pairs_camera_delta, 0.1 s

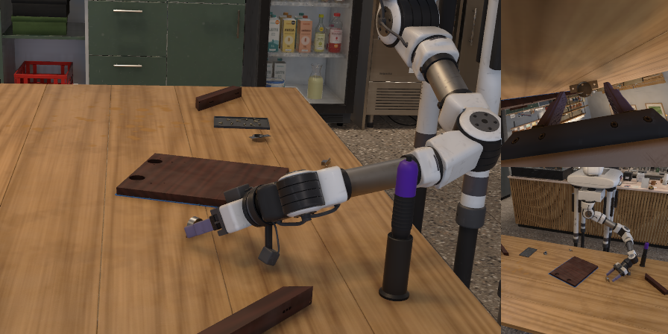R -76 103 1482, -70 27 66, -63 19 -75, 70. Base. Camera 591, 5 -95 -31

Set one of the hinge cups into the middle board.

position x=-8 y=+6 z=+10 rotation rx=-0.3 ry=-0.2 rz=+0.2 | base forward=+0 left=+0 turn_left=+0.0
